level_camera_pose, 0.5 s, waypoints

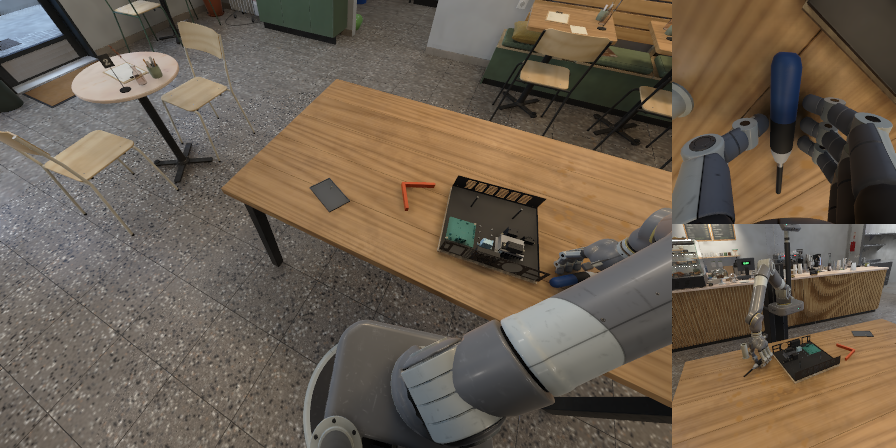R 749 756 311, 3 100 2, -20 -2 98, 39, tips 0 -31 175, 30 31 177, 0 31 178, -30 30 177. Base. Head 12 56. Camera 782, 0 83 56, 100 0 0
R687689328503600502480498598039t500500500i500500500m500500500r500500500 B500500500 E500500

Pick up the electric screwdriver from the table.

R687689328503600502480498598040t500498502i500497501m500497501r500497501
